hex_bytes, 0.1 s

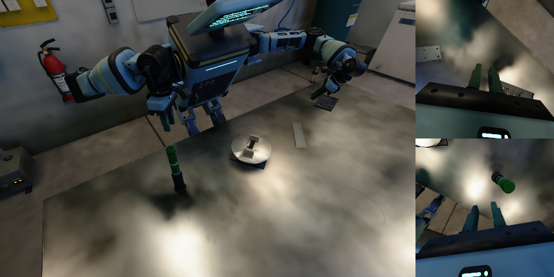R -150 408 519, 0 100 0, -22 0 -97, 28. L 525 575 919, -47 83 29, 50 -2 87, 17. Base. Camera 674, -4 68 73, 100 5 0

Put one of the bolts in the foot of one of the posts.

800800800800800800BF17818FC7FA80887680ED81800800800
